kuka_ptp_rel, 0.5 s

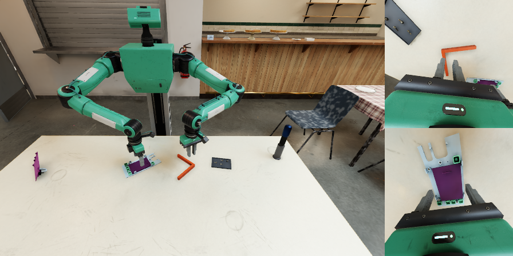R joints 79 15 -102 85 -100 75 -53, 587 -8 816, 0 -1 -100, 82 57 -1, 82. L joints 68 48 -76 95 75 -89 -103, 613 283 883, -1 0 -100, 52 -86 0, 20. Torso joints 649. Base. Camera 1297 273 1510, -83 2 -56, 1 100 1

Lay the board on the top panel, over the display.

R: PTP_REL {A1 4.04, A2 10.04, A3 0.62, A4 10.44, A5 -2.11, A6 2.23, A7 10.58}
R: GRIP(52.2)
